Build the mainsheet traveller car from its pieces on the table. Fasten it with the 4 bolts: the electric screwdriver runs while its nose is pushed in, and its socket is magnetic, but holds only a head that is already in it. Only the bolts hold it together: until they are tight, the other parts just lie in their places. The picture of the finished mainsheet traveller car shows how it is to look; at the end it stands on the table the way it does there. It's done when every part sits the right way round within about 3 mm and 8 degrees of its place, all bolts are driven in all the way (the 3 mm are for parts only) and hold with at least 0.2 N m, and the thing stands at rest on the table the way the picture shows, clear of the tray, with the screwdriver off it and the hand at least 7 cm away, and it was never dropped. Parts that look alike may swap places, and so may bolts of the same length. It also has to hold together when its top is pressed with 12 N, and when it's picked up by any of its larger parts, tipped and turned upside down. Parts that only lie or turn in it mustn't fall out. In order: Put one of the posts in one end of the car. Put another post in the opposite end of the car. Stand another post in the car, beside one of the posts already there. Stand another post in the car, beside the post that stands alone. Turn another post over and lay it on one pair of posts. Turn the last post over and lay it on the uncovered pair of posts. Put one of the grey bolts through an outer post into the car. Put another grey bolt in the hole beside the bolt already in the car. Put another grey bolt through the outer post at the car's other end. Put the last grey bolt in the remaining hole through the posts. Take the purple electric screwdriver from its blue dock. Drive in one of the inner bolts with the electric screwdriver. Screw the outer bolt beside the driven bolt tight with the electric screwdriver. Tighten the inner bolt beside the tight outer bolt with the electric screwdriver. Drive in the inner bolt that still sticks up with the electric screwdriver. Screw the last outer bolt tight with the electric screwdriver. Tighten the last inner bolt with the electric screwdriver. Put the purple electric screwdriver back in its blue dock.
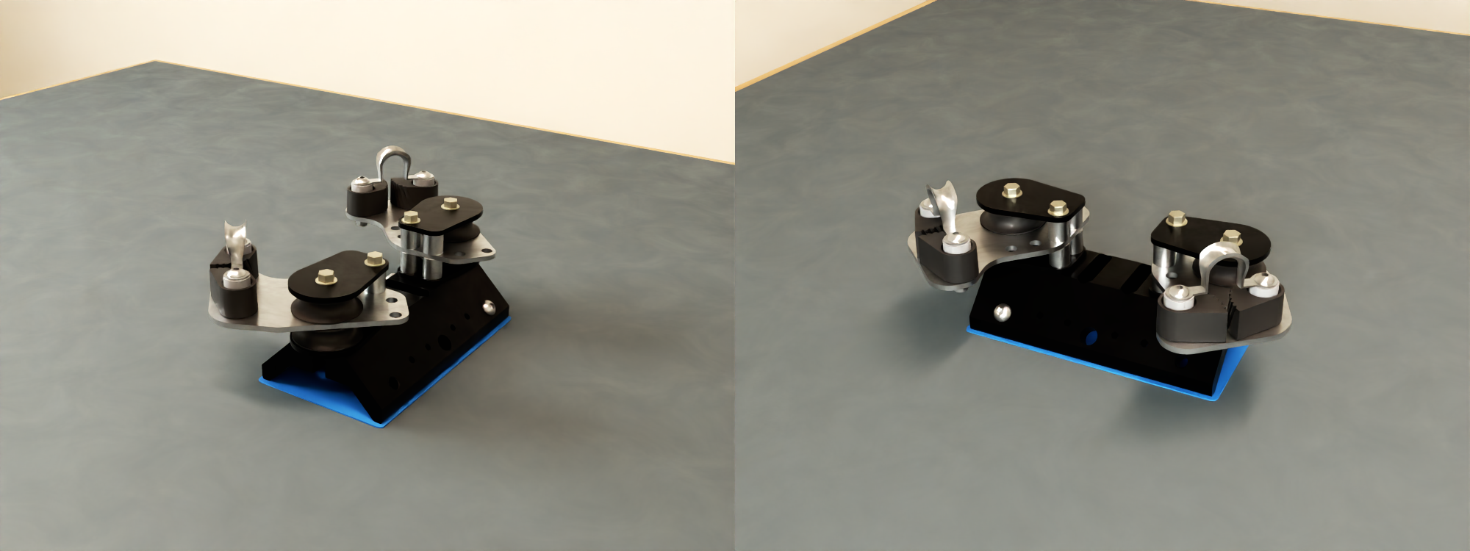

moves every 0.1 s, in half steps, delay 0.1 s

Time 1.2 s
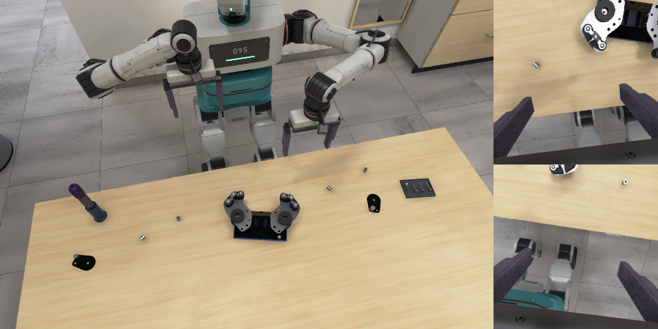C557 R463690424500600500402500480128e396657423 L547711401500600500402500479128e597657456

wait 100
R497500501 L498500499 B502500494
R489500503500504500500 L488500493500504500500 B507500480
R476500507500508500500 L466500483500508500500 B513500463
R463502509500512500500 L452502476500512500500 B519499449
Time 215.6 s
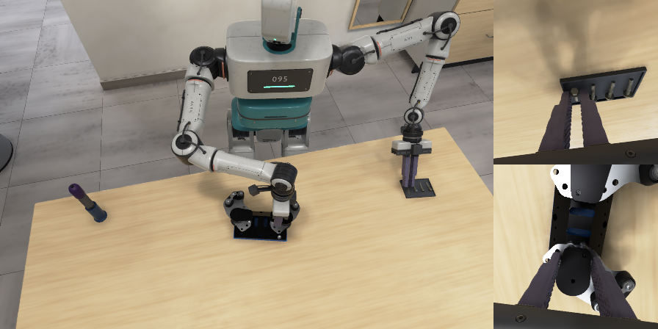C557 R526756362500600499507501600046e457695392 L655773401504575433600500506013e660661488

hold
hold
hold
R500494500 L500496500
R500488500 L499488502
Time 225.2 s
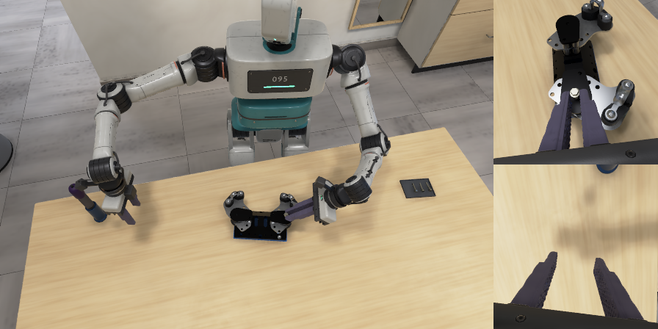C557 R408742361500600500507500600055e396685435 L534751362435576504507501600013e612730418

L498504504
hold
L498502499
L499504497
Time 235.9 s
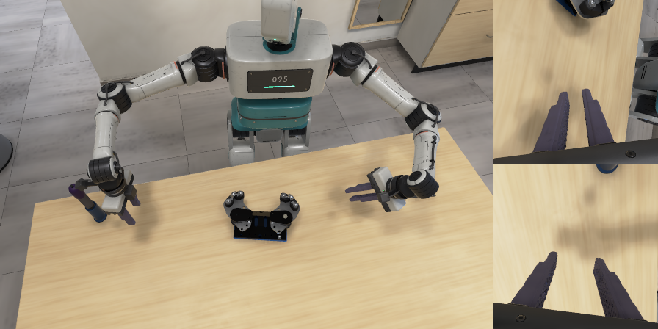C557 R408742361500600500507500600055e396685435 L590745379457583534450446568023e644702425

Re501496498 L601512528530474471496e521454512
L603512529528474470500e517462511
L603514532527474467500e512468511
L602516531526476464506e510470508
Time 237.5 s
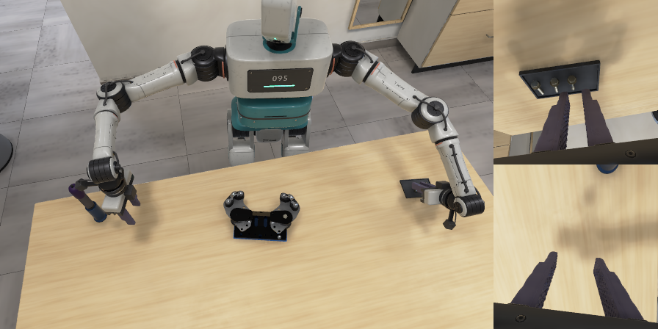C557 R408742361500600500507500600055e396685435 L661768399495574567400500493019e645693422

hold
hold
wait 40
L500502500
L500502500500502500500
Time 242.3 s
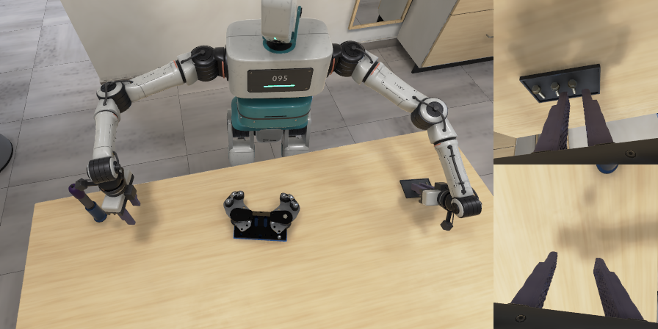C557 R408742361500600500507500600055e396685435 L661769399498575567400500497019e644694422

L503510499
L500510500500502500500
L500510500
L500510500
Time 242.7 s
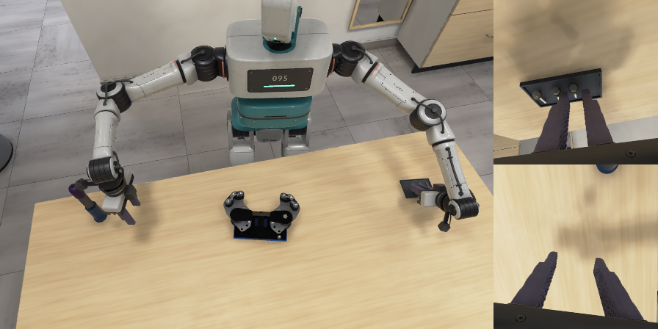C557 R408742361500600500507500600055e396685435 L661771398499574567400500499019e644695421

L500510500
L500510500
L500510500
L500510500
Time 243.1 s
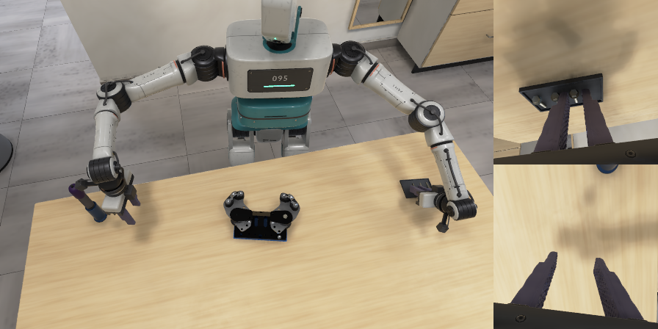C557 R408742361500600500507500600055e396685435 L661774399499575567400500499019e643696421

L500500500
hold
hold
hold
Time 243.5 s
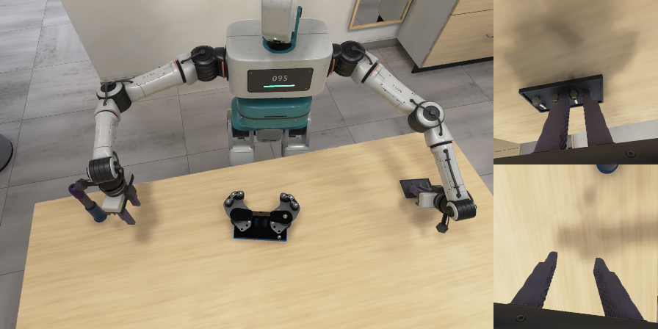C557 R408742361500600500507500600055e396685435 L661774398500574567400500500019e643696421

hold
hold
L500500500500500500481
hold
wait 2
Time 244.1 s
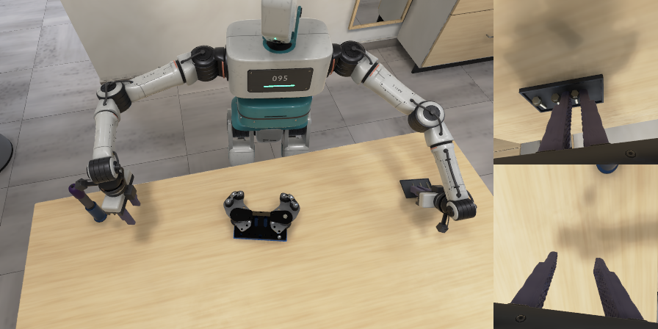C557 R408742361500600500507500600055e396685435 L661774399500575567400500500013e643696421

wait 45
L500494500
L500486500
L497472496497500501500
L491458491495500502500
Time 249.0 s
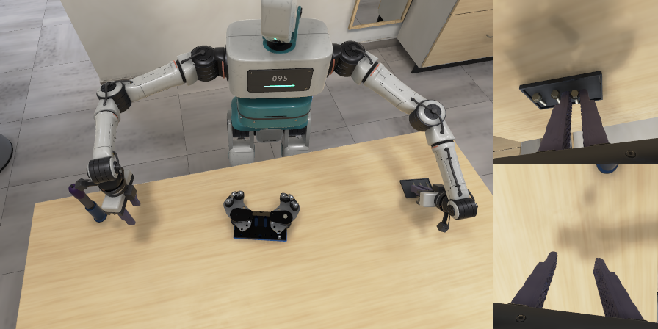C557 R408742361500600500507500600055e396685435 L661772398500575566400500500013e643695421

L479446479490502506500
L466440470487502511500
L451442461482504513500
L438446459478504515500
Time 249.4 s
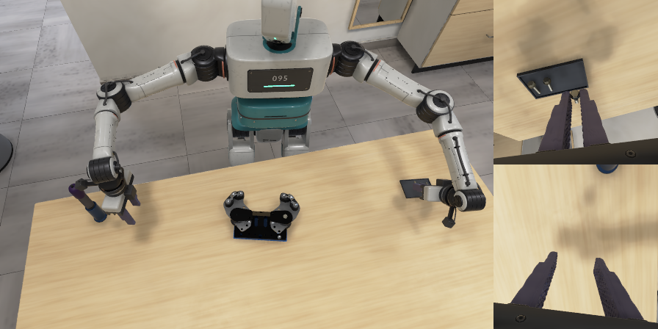C557 R408742361500600500507500600055e396685435 L655760393497581559400495502013e648689425

L426452459477504517500
L419460460476506514500e511478513
L414468462476506514500
L410470464476506514500
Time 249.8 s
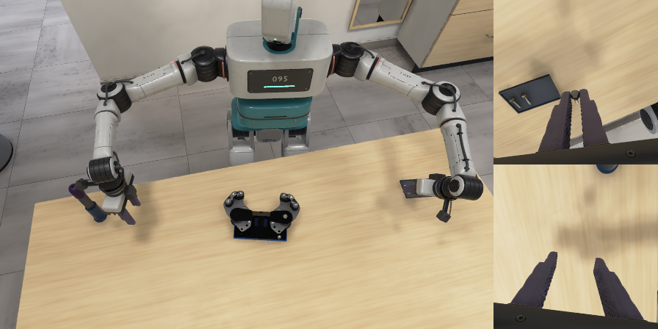C557 R408743361500600500507500600055e396685435 L638750384491590543401485509013e651684429

L411474467474506513500
L408476468474506513500
L405478470474506513500
L403480474474506513500e501492503
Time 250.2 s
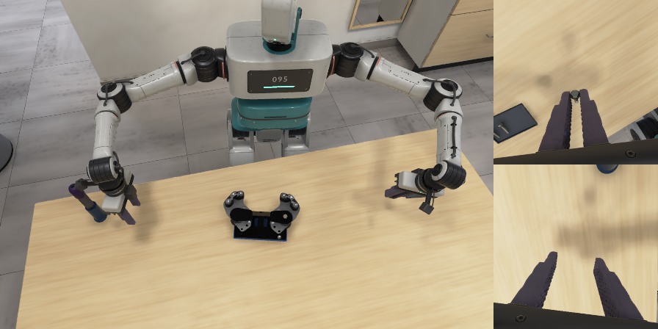C557 R408742361500600500507500600055e396685435 L618744376483595526404479517013e652682430

L406484476474508511500
L406486476474508511500
L402490478474508511500
L402490478472506510500
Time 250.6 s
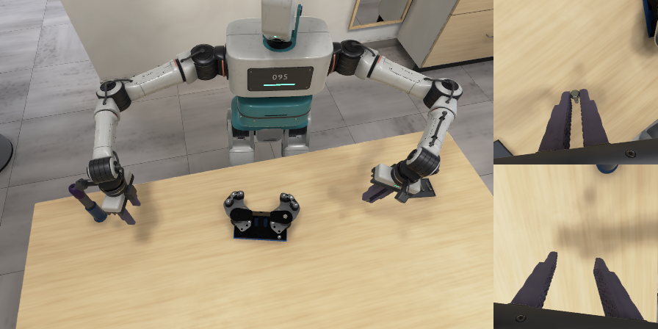C557 R408743361500600500507500600055e396684435 L597740371477597508407476527013e652681430

L405494482473506508500e492500486
L407494483473508508500
L405496482471508507500
L404496484472508505500
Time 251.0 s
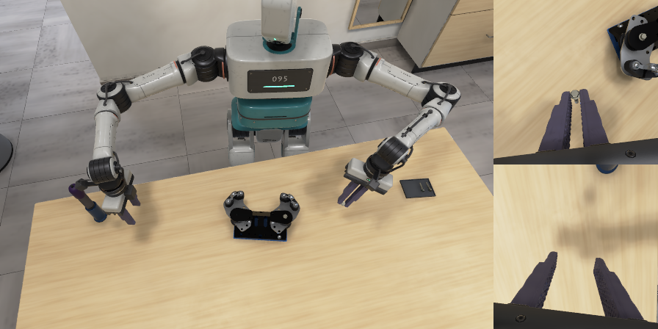C557 R408742361500600500507500600055e396685435 L575739367472595489410478537013e649682426

L404500488472506505500
L403500490472506505500e470504467
Re500498500 L404500493472508505500
L403502494471508502500e457508458
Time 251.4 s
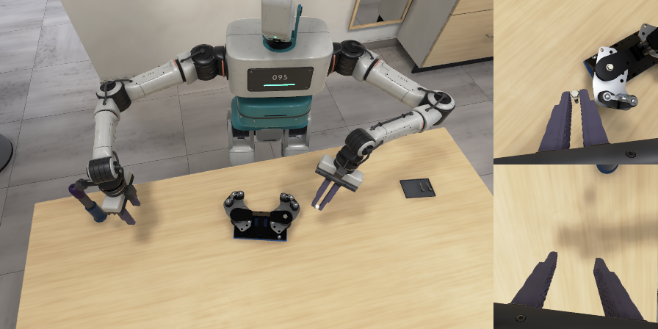C557 R408742361500600500507500600055e396684435 L554738364468590470413484546013e643683419

L405504498471506502500
L408498502471506502500
L416510507474504502500
L429518509477504501500e446522466
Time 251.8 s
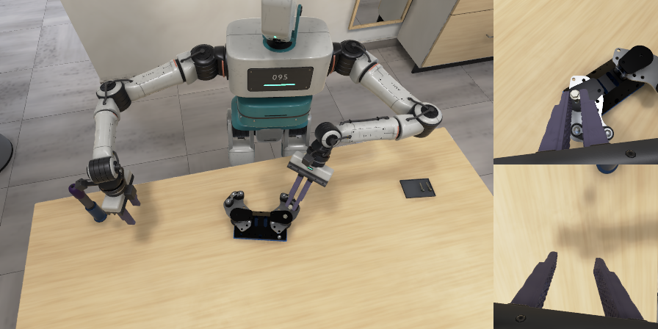C557 R408742361500600500507500600055e396684435 L533739364465581453415494553013e632686409

L450524509484504500500
L469524506490502501500
L485522503
L495518502
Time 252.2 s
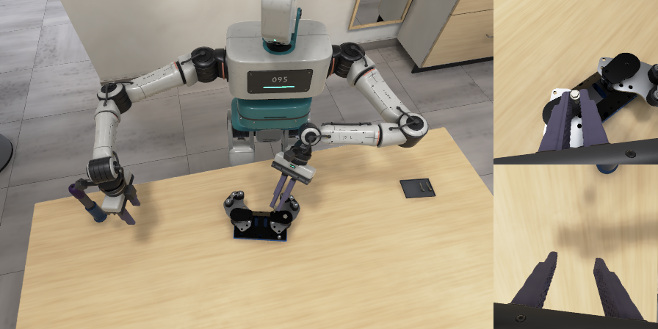C557 R408742361500600500507500600055e396686435 L523744366464576445416499555013e623691404

hold
hold
hold
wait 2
L501500498498500499500
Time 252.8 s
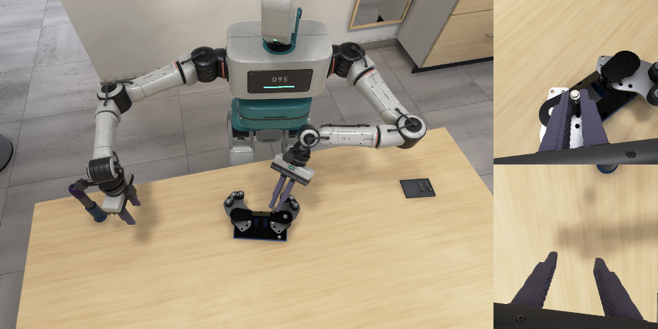C557 R408742361500600500507500600055e396686435 L522746366464576445416499555013e622693404

hold
hold
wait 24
L500504500
L498508499
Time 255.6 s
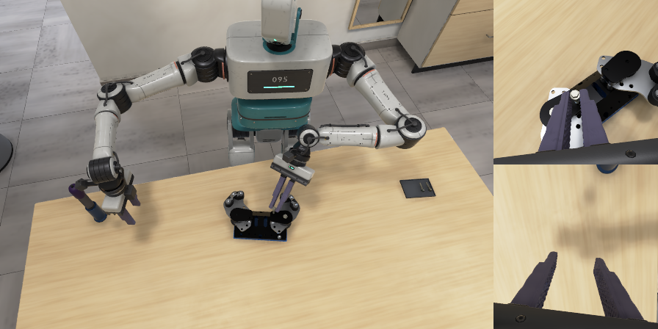C557 R408742361500600500507500600055e396686435 L522746365464575445416500555013e622693404

L498508499
L500508500
L500508500
hold
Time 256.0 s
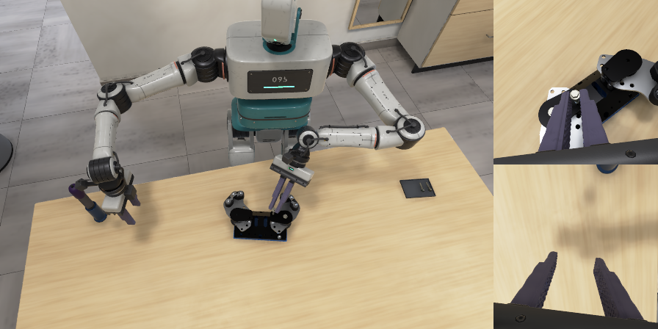C557 R408742361500600500507500600055e396686435 L522747365464575445416500555013e622694404

L500504500
L498504499
hold
L503504499
hold
L504502502
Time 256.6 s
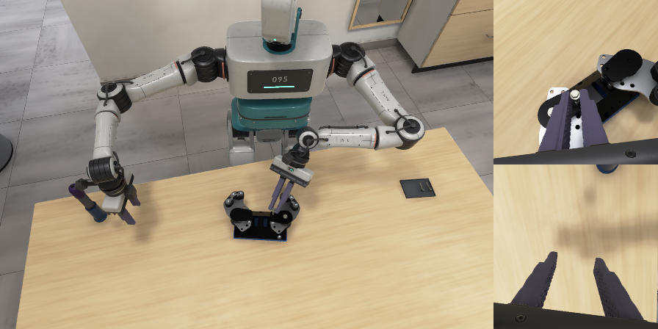C557 R408742361500600500507500600055e396686435 L522748365464575445416500555013e622694404

L503502504
hold
L499504502
hold
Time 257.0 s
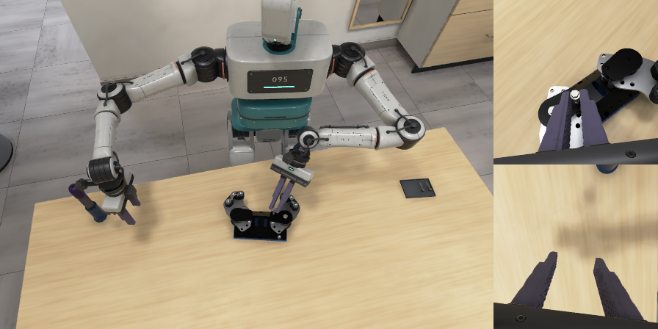C557 R408742361500600500507500600055e396686435 L522748366464575445416500555013e622694404

L497502501
L496502500
L496504498
hold
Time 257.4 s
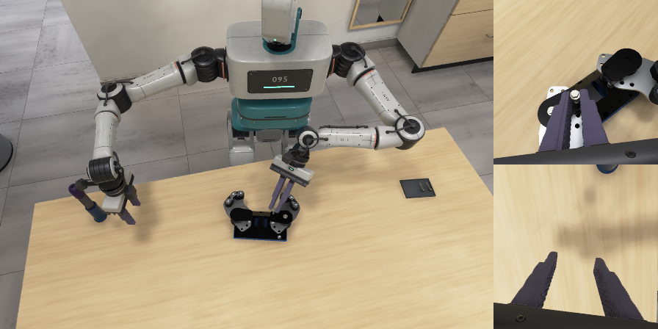C557 R408742361500600500507500600055e396686435 L522748366464575445416500554013e621694404

L501502498
L503502499
L504502500
L504502502
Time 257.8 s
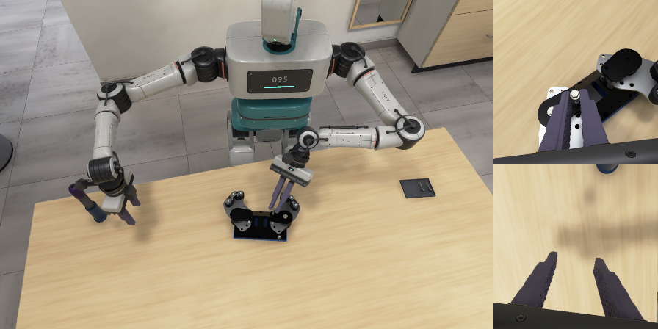C557 R408742361500600500507500600055e396686435 L522748365464575445416500555013e622694404

L501502503
L498504504
L496504503
L496502500
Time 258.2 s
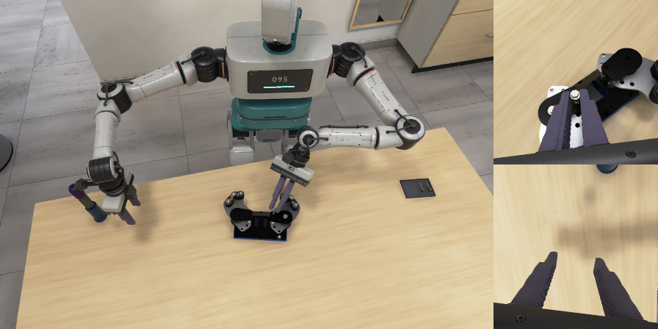C557 R408742361500600500507500600055e396686435 L522748366464575444416500554013e622695404

hold
L500502496
hold
hold
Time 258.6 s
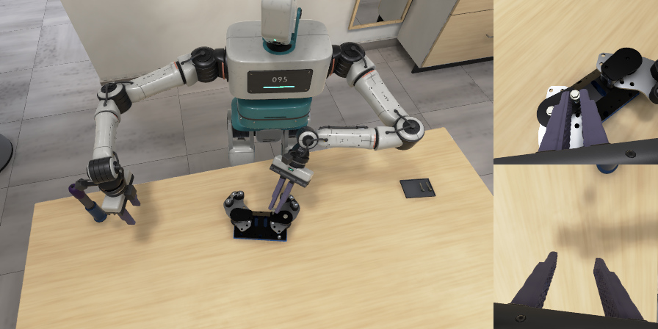C557 R408742361500600500507500600055e396686435 L522748365464575445416500555013e621695404

hold
hold
hold
hold
Le473686558
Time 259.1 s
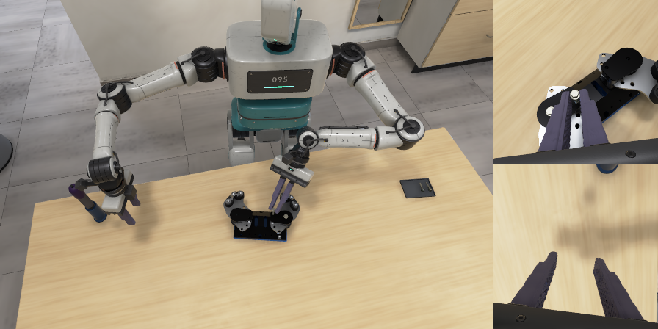C557 R408742361500600500507500600055e396686435 L522748365464575445416500555013e622695404

hold
hold
hold
hold
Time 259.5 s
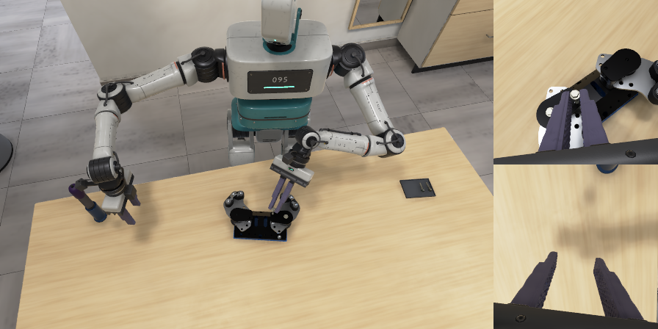C557 R408742361500600500507500600055e396686435 L522748365464575445416500555013e618718411

hold
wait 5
L501502503
L502502505
hold
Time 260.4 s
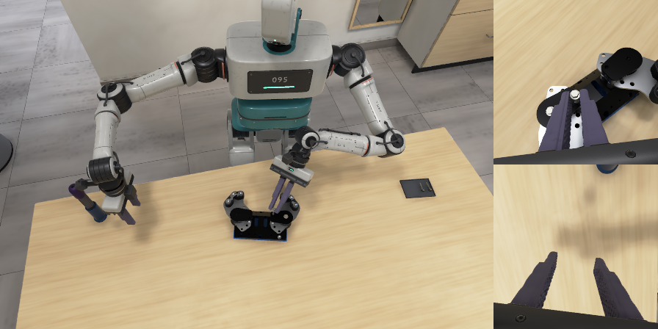C557 R408742361500600500507500600055e396686435 L522748366464575445416500555013e618718411

L499504502
hold
L497504501
L496504500
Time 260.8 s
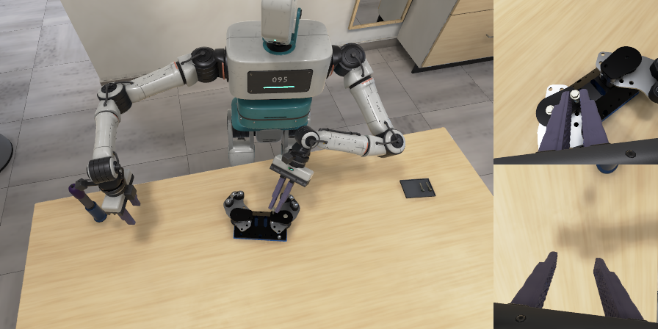C557 R408742361500600500507500600055e396686435 L522749366464575445416500555013e618718411

L496504498
L499504497
L500504496
L502502496
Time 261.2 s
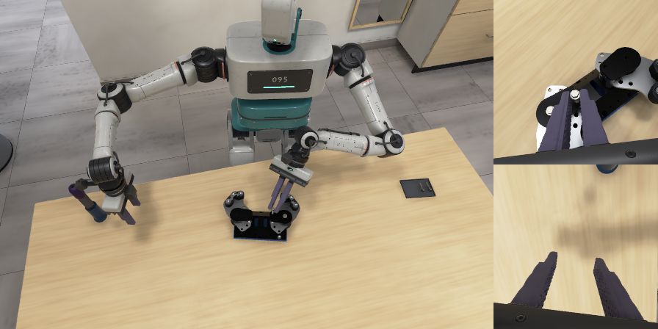C557 R408742361500600500507500600055e396686435 L522749366464575445416500555013e618718411

L504502497
L504502500
L503502504
L502502505
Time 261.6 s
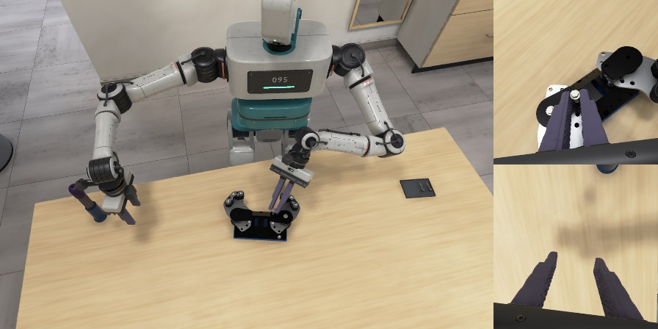C557 R408742361500600500507500600055e396686435 L522749366464575445416500555013e618718412

L500502504
L497502501
L494502499
L495502497
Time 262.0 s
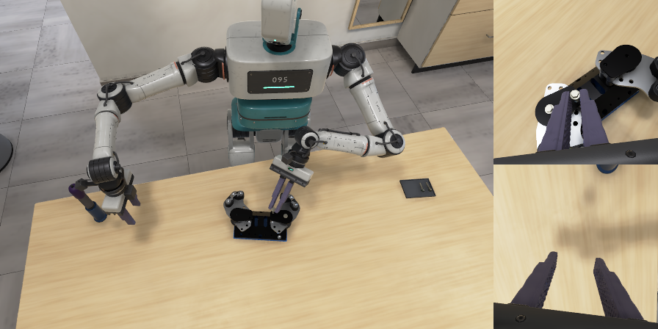C557 R408742361500600500507500600055e396686435 L522750366464575445416500555013e618719412

L498504495
hold
L503502499
L504502500
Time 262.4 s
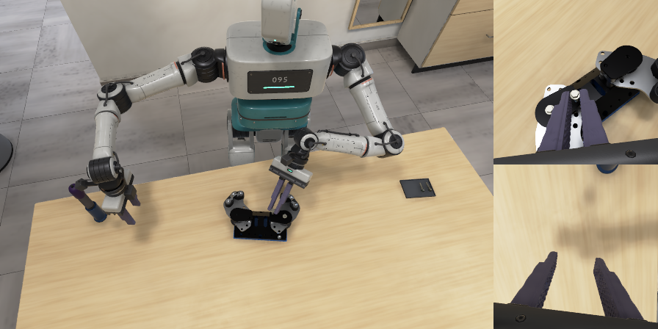C557 R408742361500600500507500600055e396686435 L522750366464575445416500555013e618719412

L502504501
L499504502
hold
L500502500
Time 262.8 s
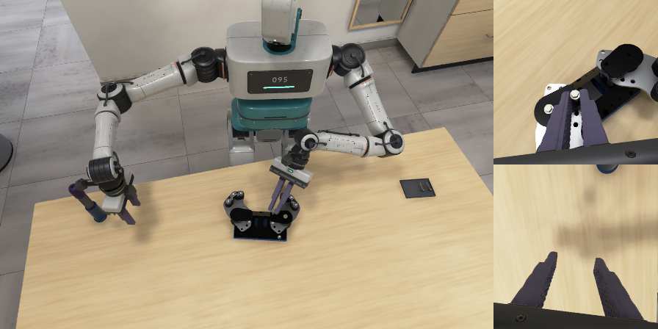C557 R408742361500600500507500600055e396686435 L522751366464575445416500555013e618719412

hold
hold
hold
Le460588549
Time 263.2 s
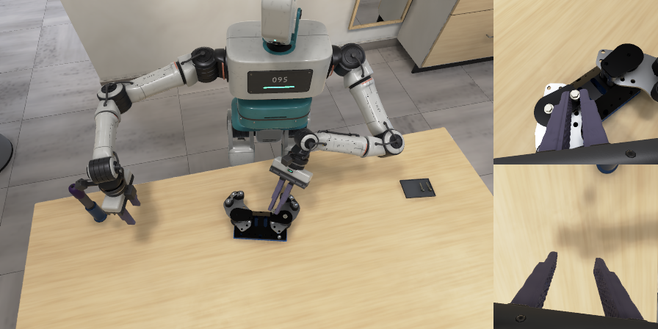C557 R408742361500600500507500600055e396686435 L522751366464575445416500555013e618719412

hold
hold
hold
hold
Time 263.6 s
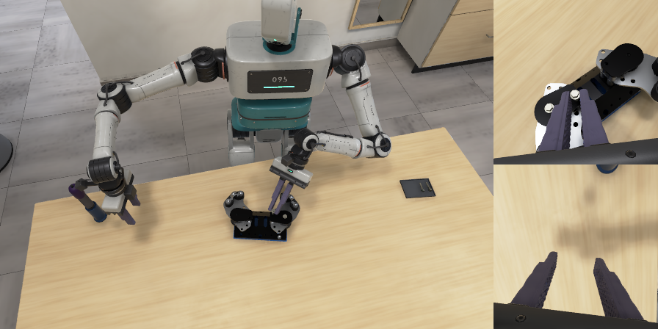C557 R408742361500600500507500600055e396686435 L522751366464575445416500555013e613730418

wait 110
L499504502
L499506502500500500514
L500504500500500500507
hold
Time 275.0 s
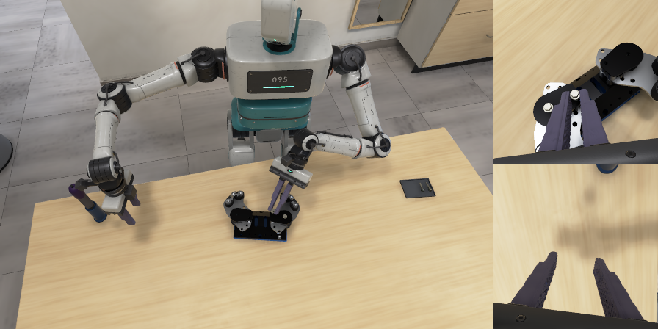C557 R408742361500600500507500600055e396686435 L522752366464575445416500555013e613731419

hold
L502496501
L503490504
L508480507503500499500
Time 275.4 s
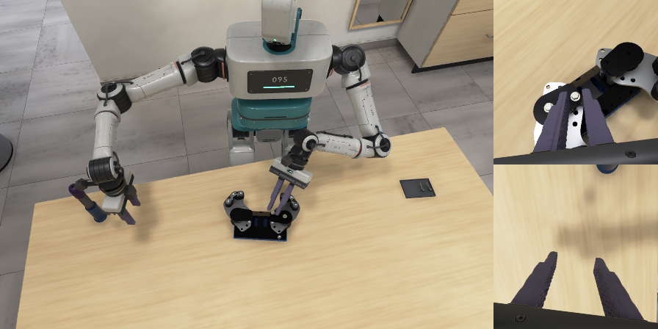C557 R408742361500600500507500600055e396686435 L522752366464575445416500555020e613731419

L518470512507500499500
L535464515512498500500
L555460517516498500500
L570464518522496498500
